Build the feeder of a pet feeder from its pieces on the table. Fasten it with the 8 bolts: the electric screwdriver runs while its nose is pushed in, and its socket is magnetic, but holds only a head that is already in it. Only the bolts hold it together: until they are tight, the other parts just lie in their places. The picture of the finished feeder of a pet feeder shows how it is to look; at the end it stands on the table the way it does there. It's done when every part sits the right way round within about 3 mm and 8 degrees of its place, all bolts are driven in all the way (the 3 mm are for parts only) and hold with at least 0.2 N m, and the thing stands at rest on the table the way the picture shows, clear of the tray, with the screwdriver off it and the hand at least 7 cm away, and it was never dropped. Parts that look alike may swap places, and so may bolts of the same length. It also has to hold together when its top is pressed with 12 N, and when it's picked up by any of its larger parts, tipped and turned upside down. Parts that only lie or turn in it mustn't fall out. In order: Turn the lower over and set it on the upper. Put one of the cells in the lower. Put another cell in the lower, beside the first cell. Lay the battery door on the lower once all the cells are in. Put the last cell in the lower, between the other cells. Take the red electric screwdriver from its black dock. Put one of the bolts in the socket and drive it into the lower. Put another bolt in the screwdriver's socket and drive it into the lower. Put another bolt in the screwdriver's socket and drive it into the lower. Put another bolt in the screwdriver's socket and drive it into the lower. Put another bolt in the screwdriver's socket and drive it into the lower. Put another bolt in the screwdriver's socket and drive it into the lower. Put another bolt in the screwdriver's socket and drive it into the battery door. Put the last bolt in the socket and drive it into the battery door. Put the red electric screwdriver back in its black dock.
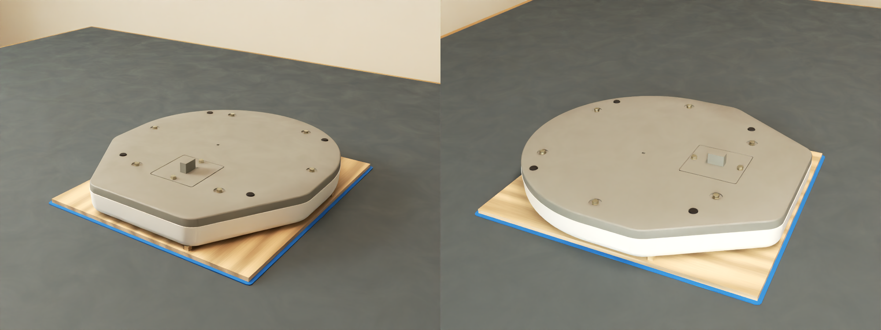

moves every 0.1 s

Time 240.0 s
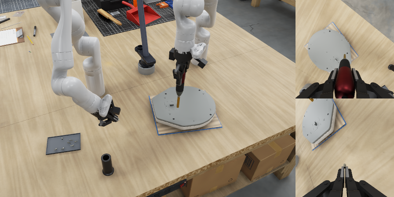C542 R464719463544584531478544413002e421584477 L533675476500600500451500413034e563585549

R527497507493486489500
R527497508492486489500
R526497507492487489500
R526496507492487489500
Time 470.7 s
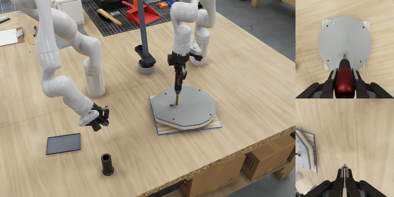C542 R453721459541587527418548469002e401587479 L534691497501600499518499402034e559577564

R518496505492484494500 L500504500
R518497506492484494500e494502500
R518496505492484493500
R518496504493484493500
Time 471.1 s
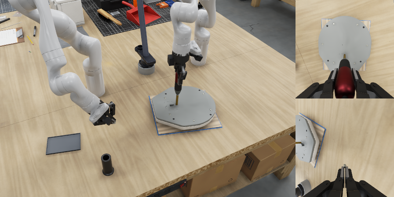C542 R460720461542587526433549445002e399588479 L534691497501600500518499402034e559577564

R518497505492484494500
R518498506492484494500 L500504500
R518498505492484493500
R518497504492484493500
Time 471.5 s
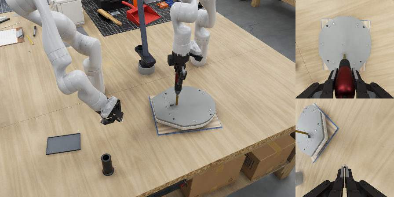C542 R468719463544586526453547426002e398589478 L534692497502600500518499402034e559577564

R518497505491484493500 L501504500
R518497505491484494500
R517497505492484494500
R518496505492484494500
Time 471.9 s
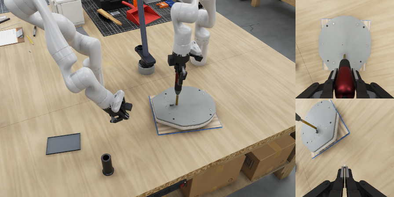C542 R476718465545585526476540411002e397591476 L534692497501600500518499402034e559577564

R518497505491484493500
R518498506491484493500 L500504500
R517498505491484494500
R518497506491484494500
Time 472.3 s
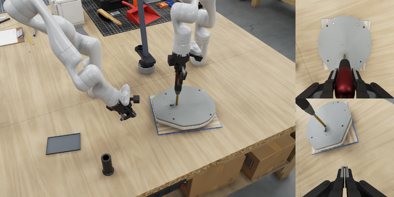C542 R483716467547585526501528404002e396593473 L534692497501600500518499402034e559577564

R518496505491485494500
R518497505491485494500 L500504501
R518497505491484494500
R518497506491484494500
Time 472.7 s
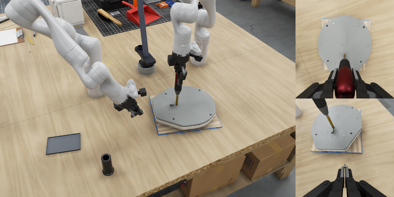C542 R491715469548584525526514404002e397595470 L534692497501600499518499402034e559577564

R517497505491485494500
R516498504491486494500
R513498502493489495500
R509498502495493497500
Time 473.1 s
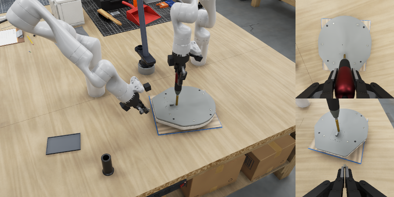C542 R497714471550583525544501410002e399597467 L534692497501600499519499402034e559577564

R505499501497496498500
hold
hold
hold
L500502501
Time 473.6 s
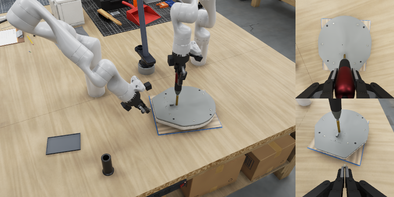C542 R498714471550583524546499411002e399598467 L534692497501600499518499402034e559577564

L500499501
L500495501
L500492501
L500484500
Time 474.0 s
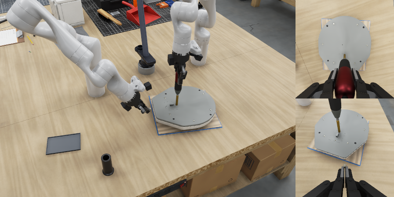C542 R498714471550583524546499411002e399598466 L534691498501600499518499402034e559576565

L500477500
L501478499
L500484500
L500491500
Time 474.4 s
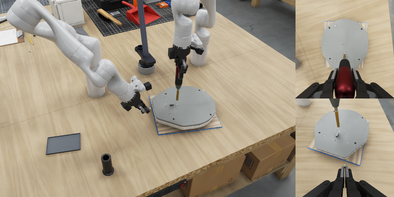C542 R498714471550583524546499411002e399598467 L534683498501600499518499402034e560575567

hold
hold
hold
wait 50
L499498499500501501500
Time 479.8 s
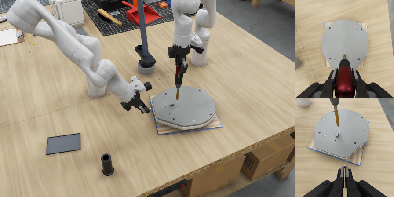C542 R498714471550583524546499411002e399598467 L534682498501600499518499402034e560575567

L497496497499502502500
L493493493498504503500
L489490489497507505500
L487488485496510507500
